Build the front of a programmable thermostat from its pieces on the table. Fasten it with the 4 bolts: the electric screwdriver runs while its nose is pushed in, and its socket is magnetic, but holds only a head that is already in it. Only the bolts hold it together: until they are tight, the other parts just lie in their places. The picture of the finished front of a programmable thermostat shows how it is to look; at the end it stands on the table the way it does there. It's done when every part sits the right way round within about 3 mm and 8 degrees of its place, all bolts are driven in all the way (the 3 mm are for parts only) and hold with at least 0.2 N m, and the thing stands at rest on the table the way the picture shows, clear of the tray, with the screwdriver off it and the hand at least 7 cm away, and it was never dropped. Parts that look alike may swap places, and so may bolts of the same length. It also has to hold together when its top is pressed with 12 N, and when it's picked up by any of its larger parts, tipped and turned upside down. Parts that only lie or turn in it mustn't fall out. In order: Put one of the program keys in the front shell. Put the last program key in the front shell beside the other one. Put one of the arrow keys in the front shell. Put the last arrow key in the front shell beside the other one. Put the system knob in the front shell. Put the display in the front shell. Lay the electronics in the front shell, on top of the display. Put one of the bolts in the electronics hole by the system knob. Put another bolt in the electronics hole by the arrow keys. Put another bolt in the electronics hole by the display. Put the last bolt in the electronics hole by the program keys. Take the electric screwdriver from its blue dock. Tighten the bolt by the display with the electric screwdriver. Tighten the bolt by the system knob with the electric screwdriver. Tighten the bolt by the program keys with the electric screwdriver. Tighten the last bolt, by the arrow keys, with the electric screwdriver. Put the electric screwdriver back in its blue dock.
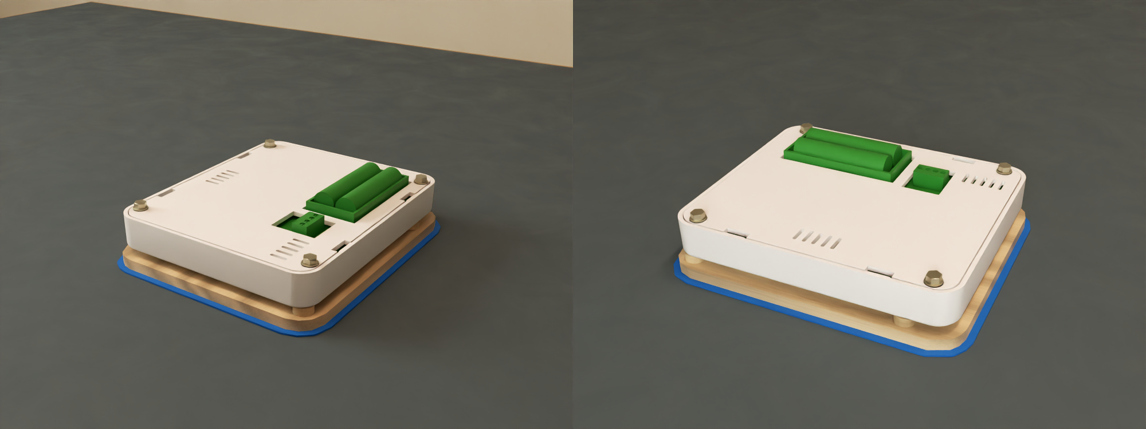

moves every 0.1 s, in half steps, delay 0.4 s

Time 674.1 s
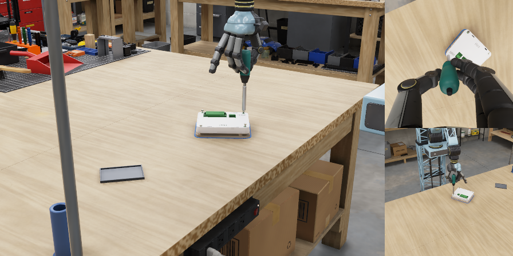C521 R541602651500600497416499446022t500476674i530512677m500522677r470599675e600455590

R501506498
R500506500
R500506500
R501508498
hold
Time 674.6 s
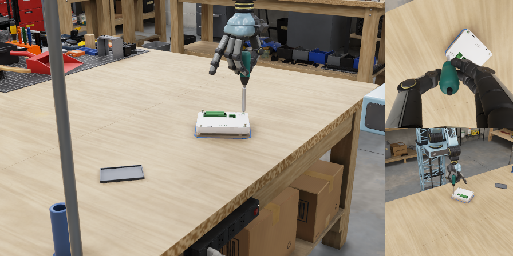C521 R541603651500600497416499446022t500476674i530512677m500522677r470599675e599455591

hold
R500506500
R500508500
hold
hold
